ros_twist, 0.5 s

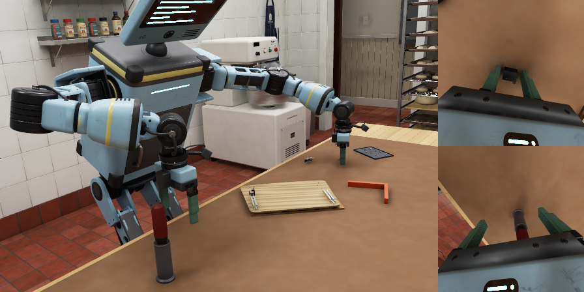R 482 -298 912, 0 0 -100, 99 -14 0, 110. L 484 621 776, 0 0 -100, 41 -91 0, 43. Base. Camera 1190 -922 1352, -64 71 -29, 75 65 -6

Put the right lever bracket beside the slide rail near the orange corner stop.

right_twist: {linear: {x: 0.000, y: 0.000, z: 0.000}, angular: {x: 0.00, y: 0.00, z: 0.00}}
right_gripper: {position: 0.110}
left_twist: {linear: {x: 0.000, y: 0.000, z: -0.003}, angular: {x: 0.00, y: 0.00, z: 0.00}}
left_gripper: {position: 0.003}
cmd_vel: {linear: {x: 0.000, y: 0.000}, angular: {z: 0.000}}
